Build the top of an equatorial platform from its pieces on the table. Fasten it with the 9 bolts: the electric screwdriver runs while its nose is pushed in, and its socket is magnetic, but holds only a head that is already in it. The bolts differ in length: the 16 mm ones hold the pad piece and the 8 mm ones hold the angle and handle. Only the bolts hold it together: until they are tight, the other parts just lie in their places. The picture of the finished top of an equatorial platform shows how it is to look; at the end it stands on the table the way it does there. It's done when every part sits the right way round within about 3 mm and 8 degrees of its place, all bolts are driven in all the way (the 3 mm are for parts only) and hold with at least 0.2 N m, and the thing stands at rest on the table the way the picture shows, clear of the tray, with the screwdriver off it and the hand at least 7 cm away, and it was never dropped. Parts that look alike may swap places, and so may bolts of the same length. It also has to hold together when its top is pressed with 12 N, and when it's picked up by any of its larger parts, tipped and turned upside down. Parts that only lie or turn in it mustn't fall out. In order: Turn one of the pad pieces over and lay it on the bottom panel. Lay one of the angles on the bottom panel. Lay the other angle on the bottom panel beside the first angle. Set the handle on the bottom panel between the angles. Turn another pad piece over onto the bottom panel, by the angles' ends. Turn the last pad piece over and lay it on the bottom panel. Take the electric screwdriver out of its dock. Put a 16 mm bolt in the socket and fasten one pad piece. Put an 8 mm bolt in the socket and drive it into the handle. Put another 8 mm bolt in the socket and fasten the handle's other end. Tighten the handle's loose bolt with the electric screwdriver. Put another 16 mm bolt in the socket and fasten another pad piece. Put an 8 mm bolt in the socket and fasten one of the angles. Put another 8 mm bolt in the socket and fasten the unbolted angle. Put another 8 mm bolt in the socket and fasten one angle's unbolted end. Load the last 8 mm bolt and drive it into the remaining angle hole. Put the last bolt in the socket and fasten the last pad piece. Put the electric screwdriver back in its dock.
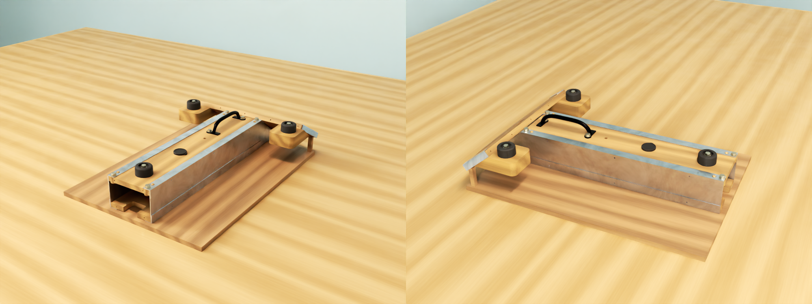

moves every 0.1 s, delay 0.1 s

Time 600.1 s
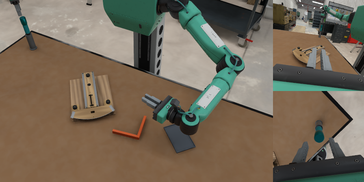C547 R331694589501600500462500593056e368659673 L509701430422501562562500578011e608694471

hold
hold
hold
hold
hold
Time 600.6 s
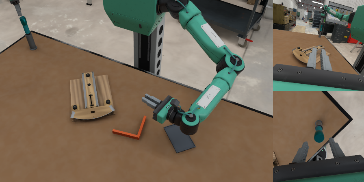C547 R331694589501600500462500593056e368659673 L509701430422501562562500578011e608694471

hold
hold
hold
hold
hold
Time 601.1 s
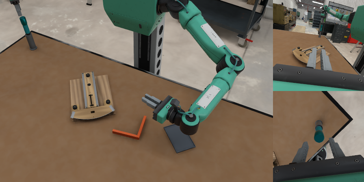C547 R331694589501600500462500593056e368659673 L509701430422501562562500578011e608694471

done
